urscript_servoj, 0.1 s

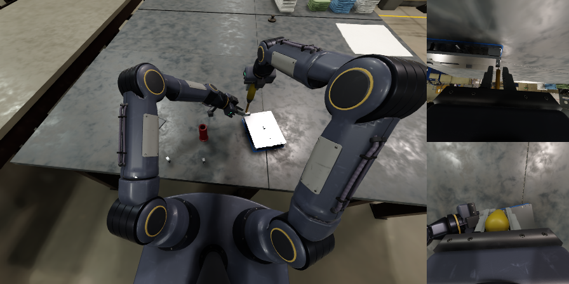R joints -24 38 -12 76 -17 49 12, 620 -104 216, 38 7 -92, 16 -99 -1, 34. L joints -7 60 8 78 41 29 80, 602 -80 74, 22 -73 -64, 96 28 0, 20. Torso joints 454. Base. Camera 40 7 691, 51 5 -86, 11 -99 0
servoj([-0.4138, 0.6673, -0.2085, 1.3333, -0.3024, 0.8487, 0.2080]) # right
rq_move(176) # right
servoj([-0.1229, 1.0534, 0.1323, 1.3640, 0.7142, 0.5067, 1.3884]) # left
rq_move(209) # left
set_torso([0.454])
set_base([0.000, 0.000, 0.0000])

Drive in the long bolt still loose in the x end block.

servoj([-0.4112, 0.6728, -0.2100, 1.3448, -0.3035, 0.8348, 0.2107]) # right
rq_move(254) # right
servoj([-0.1237, 1.0533, 0.1313, 1.3628, 0.7137, 0.5080, 1.3899]) # left
